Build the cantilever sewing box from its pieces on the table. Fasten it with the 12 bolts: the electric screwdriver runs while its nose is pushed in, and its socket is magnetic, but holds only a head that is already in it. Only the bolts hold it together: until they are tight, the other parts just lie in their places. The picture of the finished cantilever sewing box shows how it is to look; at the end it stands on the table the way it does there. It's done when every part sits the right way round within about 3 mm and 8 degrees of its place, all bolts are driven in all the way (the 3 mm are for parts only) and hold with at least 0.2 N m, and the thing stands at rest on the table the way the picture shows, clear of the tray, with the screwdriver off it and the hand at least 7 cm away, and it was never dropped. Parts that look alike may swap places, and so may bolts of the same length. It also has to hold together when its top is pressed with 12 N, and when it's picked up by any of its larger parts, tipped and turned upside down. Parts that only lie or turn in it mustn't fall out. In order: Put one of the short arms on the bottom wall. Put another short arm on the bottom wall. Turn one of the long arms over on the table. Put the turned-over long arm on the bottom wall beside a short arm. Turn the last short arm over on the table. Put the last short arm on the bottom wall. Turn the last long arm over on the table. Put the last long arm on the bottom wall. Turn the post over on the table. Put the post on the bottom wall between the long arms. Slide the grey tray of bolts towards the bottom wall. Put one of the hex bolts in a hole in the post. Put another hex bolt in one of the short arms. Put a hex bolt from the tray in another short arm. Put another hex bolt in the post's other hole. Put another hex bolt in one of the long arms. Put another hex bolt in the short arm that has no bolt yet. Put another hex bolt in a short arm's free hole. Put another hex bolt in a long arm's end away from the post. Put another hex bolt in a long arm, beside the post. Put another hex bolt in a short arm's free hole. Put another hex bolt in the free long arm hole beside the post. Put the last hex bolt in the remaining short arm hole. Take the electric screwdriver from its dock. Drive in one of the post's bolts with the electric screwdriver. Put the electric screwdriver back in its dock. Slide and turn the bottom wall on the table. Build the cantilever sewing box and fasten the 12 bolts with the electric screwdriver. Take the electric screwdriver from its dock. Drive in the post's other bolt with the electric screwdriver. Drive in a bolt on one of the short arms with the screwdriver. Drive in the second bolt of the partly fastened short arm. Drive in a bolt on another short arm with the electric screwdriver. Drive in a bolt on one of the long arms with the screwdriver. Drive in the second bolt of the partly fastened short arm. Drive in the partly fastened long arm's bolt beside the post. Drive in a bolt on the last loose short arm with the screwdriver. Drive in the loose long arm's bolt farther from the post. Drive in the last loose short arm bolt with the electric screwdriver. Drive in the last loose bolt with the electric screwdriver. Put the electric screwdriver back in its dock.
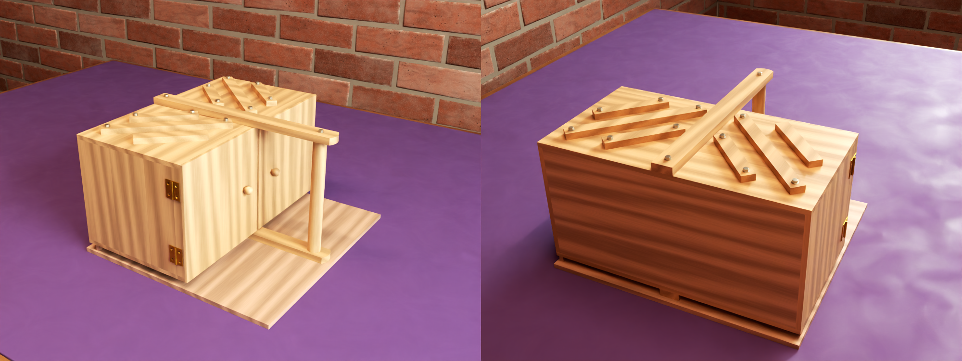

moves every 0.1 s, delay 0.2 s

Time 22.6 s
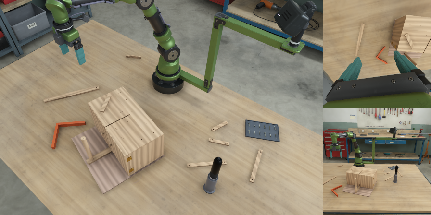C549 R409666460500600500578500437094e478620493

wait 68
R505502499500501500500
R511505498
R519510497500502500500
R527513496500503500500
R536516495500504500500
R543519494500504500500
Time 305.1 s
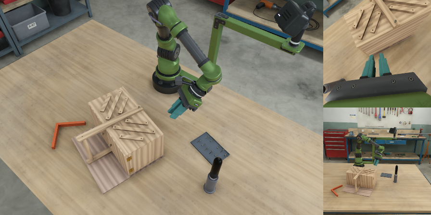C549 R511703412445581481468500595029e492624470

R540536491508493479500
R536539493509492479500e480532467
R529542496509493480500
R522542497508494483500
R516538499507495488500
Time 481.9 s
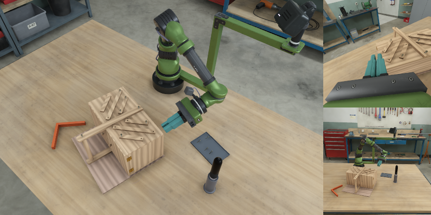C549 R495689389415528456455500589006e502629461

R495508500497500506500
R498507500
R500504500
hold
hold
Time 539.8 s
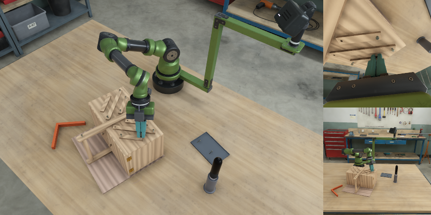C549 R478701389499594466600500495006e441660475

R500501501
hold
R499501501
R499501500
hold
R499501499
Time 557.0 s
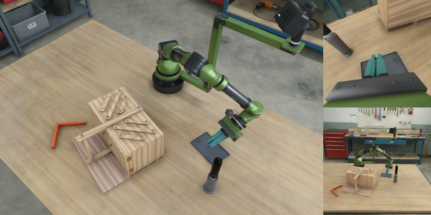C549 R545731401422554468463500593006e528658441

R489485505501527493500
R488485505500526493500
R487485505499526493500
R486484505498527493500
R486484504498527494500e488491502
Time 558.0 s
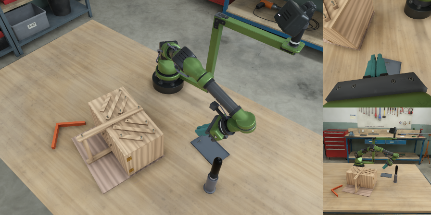C549 R532714405443573538556500583006e516653440

R482485500495526496500
R482485500494527496500
R481486500494527497500
R480486499494527498500
R480485498494526498500
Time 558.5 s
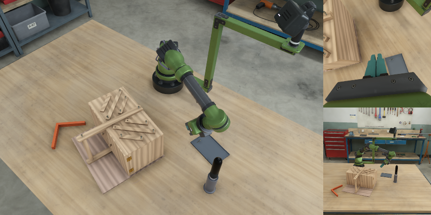C549 R523706405474582552589500545006e501647443

R480486498493526499500
R480486498493527500500
R479486497493527500500
R478488497493527501500
R478489497493527502500
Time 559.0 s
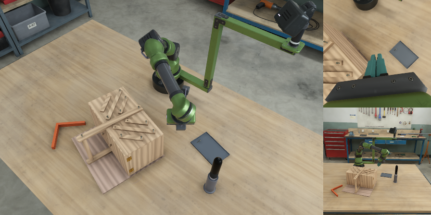C549 R512698404502588547600500496006e486641451

R478488497493527503500e484489521
R477487496494527503500
R476489496494526504500
R476490496495526505500
R476490496495527505500
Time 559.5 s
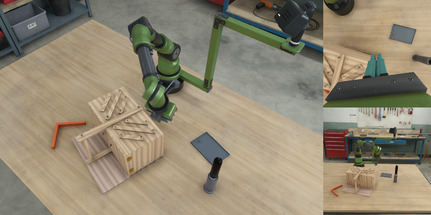C549 R500691402518594530585500448006e477634462

R476490496495527505500
R476490496496527506500
R476491496497527506500
R476492496497527507500
R477493497498526507500e502495509
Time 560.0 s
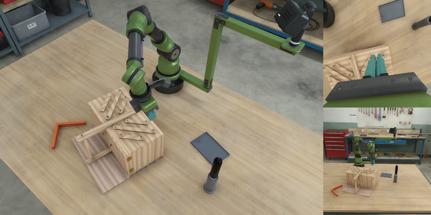C549 R485685400518598509545500411006e476628473

R477494498498526507500
R477495498499527507500
R479496498500527507500
R480497499501527507500
R480498499502527507500
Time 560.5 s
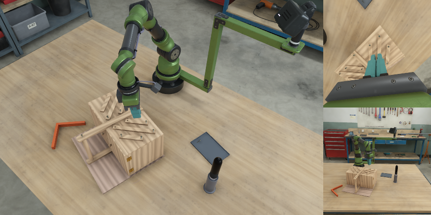C549 R472682398508600499496500400006e478626476

R481499499502526507500
R482500500503526507500
R483501501504527507500
R485502501504527506500
R486503501504526505500
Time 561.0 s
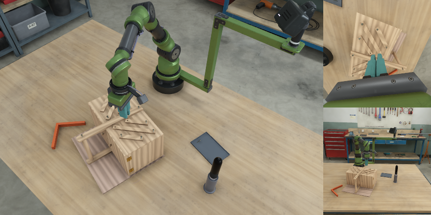C549 R463681398496600502452500412006e480626473

R487504501505527505500e495511485
R489505502506527505500
R491506502506526504500
R492509502506525503500
R494513501506522502500
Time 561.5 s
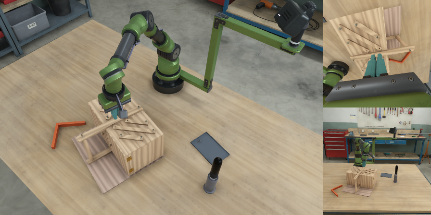C549 R455683399490598517413500451006e479632464

R496516501505517501500
R497517501503512501500
R499514500501507500500
R499510500501503500500
R500506500500501500500
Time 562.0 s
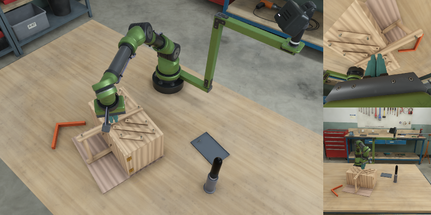C549 R453691399495596528402500483006e477638458

hold
hold
hold
hold
hold
hold
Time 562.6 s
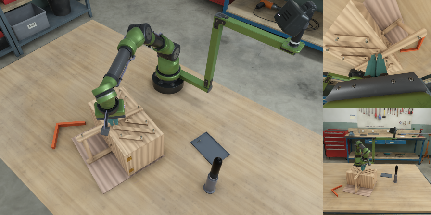C549 R453693399495596528401500484006e477638458

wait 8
R500501500
R499503498
R499505497
R500508496
R500509496
R500508498
R500506499
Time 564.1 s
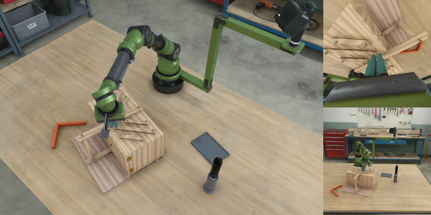C549 R452696398495596528401500484006e476639457

R500504500
R500503500
R500502499
R500502499
R500502500
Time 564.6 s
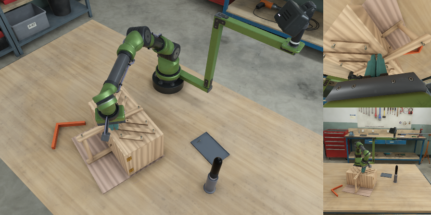C549 R452698398495596528401500484006e476640456

hold
hold
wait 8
R500501500
hold
R500502500
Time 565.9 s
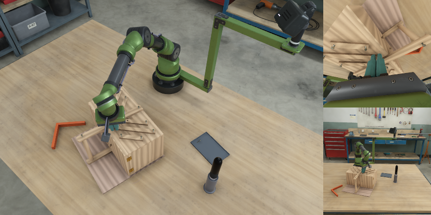C549 R452699398495596528401500484006e476640456

R500503500
R500504500
R500504500
R500503500
hold
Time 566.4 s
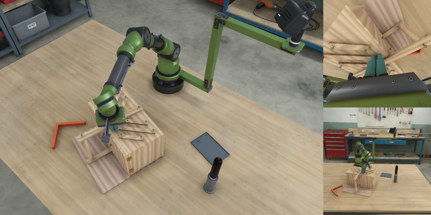C549 R452700397495596528401500484006e475640456

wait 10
R501501500
hold
hold
R500502501
hold
R499502500
hold
R499502499
hold
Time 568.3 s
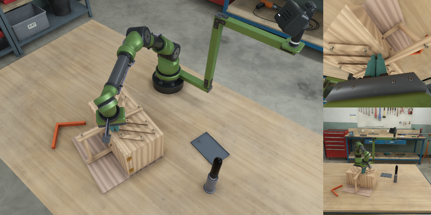C549 R453701398495596528401500484006e475640456

hold
R500502499
R501502500
hold
hold
R500501501
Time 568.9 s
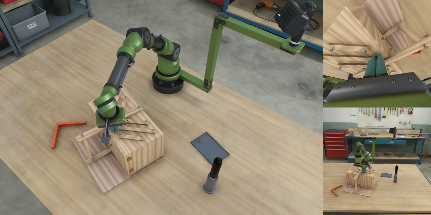C549 R452701397495596528401500484006e475640456

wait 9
R500501501501500500514
R500501501501500500507
hold
hold
hold
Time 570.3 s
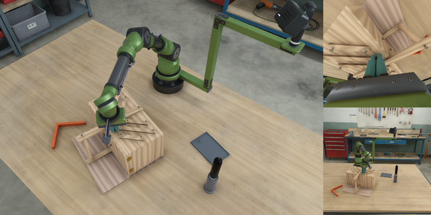C549 R453701397495596528401500484019e475640456

hold
hold
hold
hold
hold
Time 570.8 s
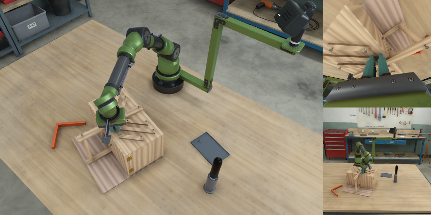C549 R453701398495596528401500484013e475640456

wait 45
R500499500
R500497500
R500494500
R500490500499498500500
R501486500498494500500
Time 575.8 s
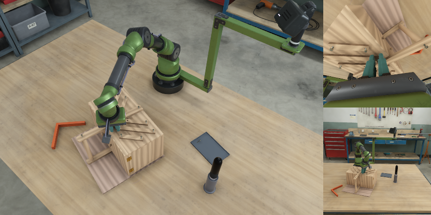C549 R453700398495596528401500484013e476640456

R503483500497489499500
R504483500496484499500
R505486500495478498500
R506489500494475497500e499486519
R509491500494474496500
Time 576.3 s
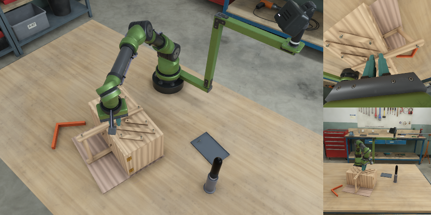C549 R454692397491597521406500465013e477636460

R510492501494473496500
R513494501494473495500
R514496501495473494500
R515497501496473494500
R516497502496473494500
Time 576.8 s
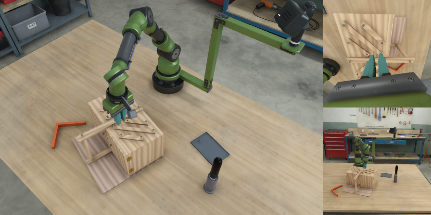C549 R459688398492600506435500424013e478629470

R517498503497473493500
R519499504498473493500e496497509
R520500505499473493500
R521500505499473493500
R521501505500473492500
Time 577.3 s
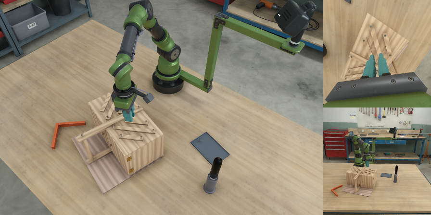C549 R469687399504600499481500402013e478626477

R522502505501473492500
R523504506502473493500
R523504507502473493500
R524505507503473493500e493506493
R524505508504473493500
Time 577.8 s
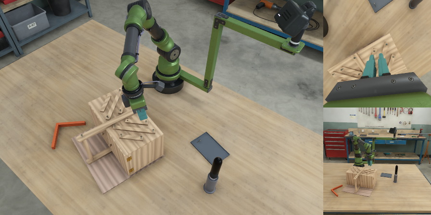C549 R482689403518598507537500407013e476626477

R523506508504473494500
R523506508504473494500
R523507508505473495500
R522508508506473496517
R523508509507473496500
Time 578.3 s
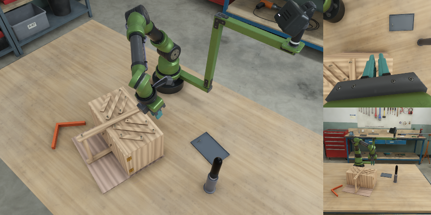C549 R494691407521595523575499433013e474629472

R523508509507473497500
R522509509507473497500e507511481
R520511508507473498500
R520512507507473499500
R520511507507473500500
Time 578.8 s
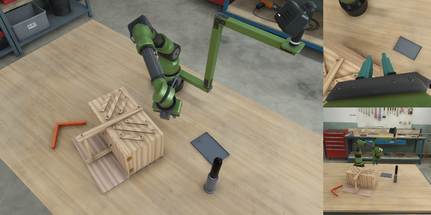C549 R506696412510590543598500479030e477634462

R520511508507473500500
R519511508508473501500
R518511507507473502500
R518511505506473503500
R517512505507473503500
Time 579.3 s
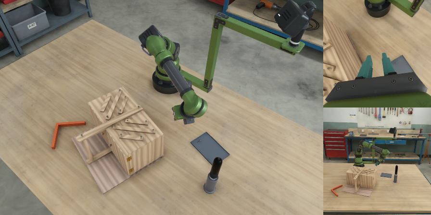C549 R517702416484583554596500530030e488639452

R517512504507473504500e526508490
R516512504505473505500
R516513503505473505500
R514513502505473505500
R513514501504473506500
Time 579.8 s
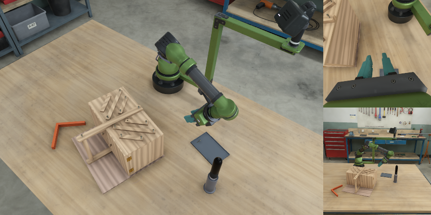C549 R526709419451574546569500573030e502642447

R512514500503473506500
R513514500502473506500e520505499
R513514500502473507500
R513514499501473507500
R512514498500473507500
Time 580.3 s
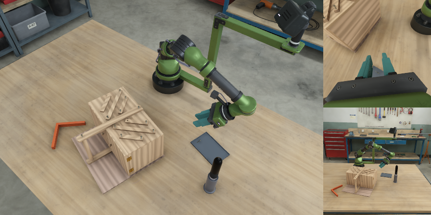C549 R533717419424563515519500598030e518645446

R511515497499473507500
R510515496499473507500e512505500
R510515496499474507500
R510516495498475506500
R508519495497477505500e507510495
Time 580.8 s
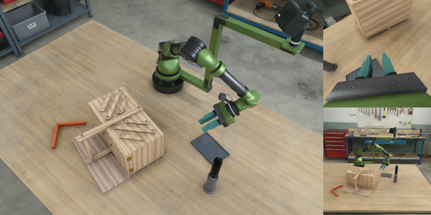C549 R539725417419553477473500596030e525647447

R506521497498482504500e503515490
R503520499499488502500
R502516500499494501500
R501511500
hold
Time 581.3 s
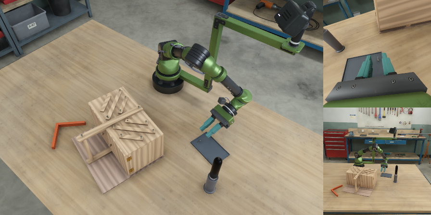C549 R542736416427546449442500582030e530653444

hold
R500500500
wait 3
R500500500500499500500
hold
hold
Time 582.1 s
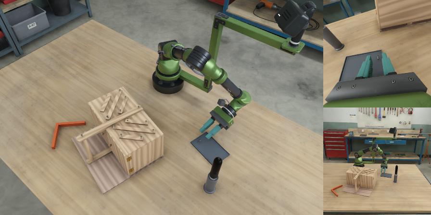C549 R542737416428546448442500581030e530654444

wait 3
R499501500500500500479
R497503499
R495505497
R493506495
R493507495
R495507496
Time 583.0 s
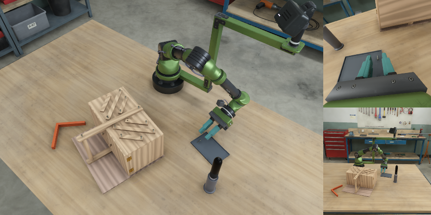C549 R541738415428545448442500581016e529655443

R497506497
R497505497
R496504497
R497503498
R498502499
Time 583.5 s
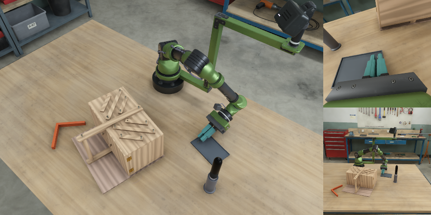C549 R538741413428546448442500581008e529657441

hold
R500501499500500500492
hold
hold
hold
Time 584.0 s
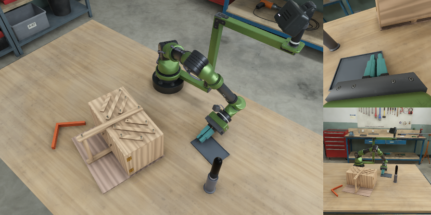C549 R537742412428545448442500581008e528657441

hold
hold
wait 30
R500499501
R500497501
R499493501500503499500e495497500
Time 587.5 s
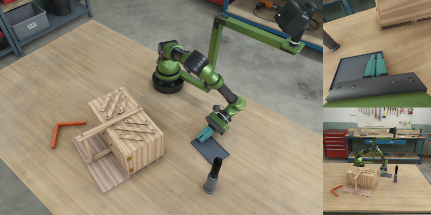C549 R537742412427545448442500581006e528657441

R498489502501506499500
R496487503502512498500
R495486504502518496500
R494487504502523495500
R493489505502526494500e488500497
